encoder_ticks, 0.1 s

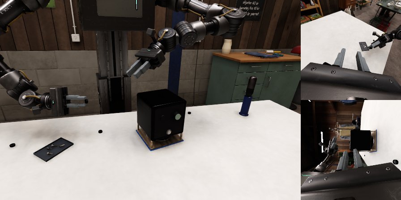R joints 14 58 -87 97 37 39 -62, 347 -224 169, 49 87 5, 24 -8 -97, 17. L joints 68 30 -103 123 -11 -34 -110, 428 -43 285, 30 -80 -52, -95 -32 -5, 34. Torso joints 875. Base. Camera 1010 -241 447, -83 38 -40, 41 91 2
2209,2710,1054,3156,2467,2487,1342,17,2825,2389,875,3452,1928,1667,800,34,875,0,0,2048

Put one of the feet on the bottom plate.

2178,2627,1144,3123,2503,2524,1573,0,2685,2390,909,3401,2119,1750,619,34,875,0,0,2048
